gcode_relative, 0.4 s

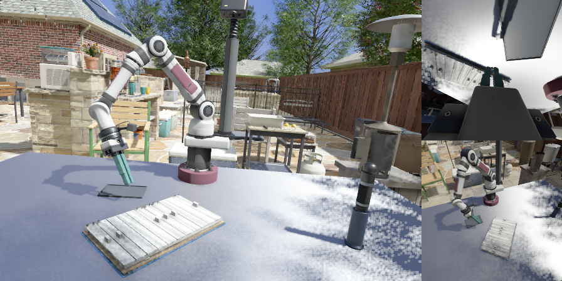R 279 -207 74, 19 44 -88, -96 26 -7, 6. Camera 1064 57 396, -98 -1 -21, -3 100 7

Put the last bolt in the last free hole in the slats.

G91 G1 X52.9 Y-0.4 Z4.4 A-15.8 B4.3 C3.3 S0.0
